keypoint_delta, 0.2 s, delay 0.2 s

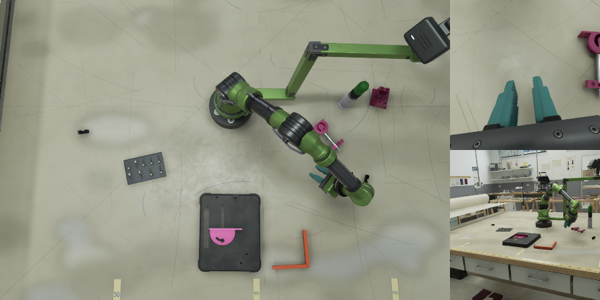R 335 1275 152, -40 83 40, 61 -8 79, 25. Camera 1364, 1 98 18, 100 -1 0

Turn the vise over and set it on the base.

R562519568489481526499485517
